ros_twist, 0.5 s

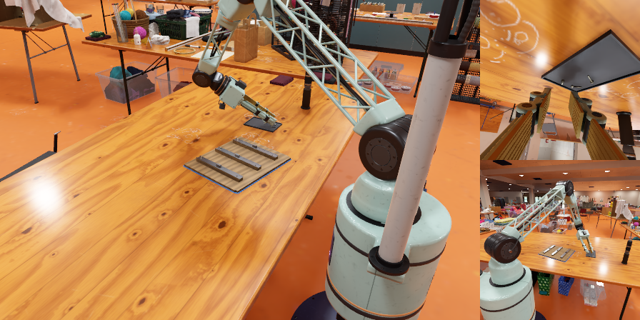R 578 -485 52, -71 -40 -58, 50 -87 0, 36. Base. Camera -8 943 728, 39 -77 -50, -89 -46 1

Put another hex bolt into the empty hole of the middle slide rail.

twist: {linear: {x: -0.004, y: -0.003, z: -0.012}, angular: {x: 0.01, y: 0.00, z: 0.01}}
gripper: {position: 0.036}
cmd_vel: {linear: {x: 0.000, y: 0.000}, angular: {z: 0.000}}
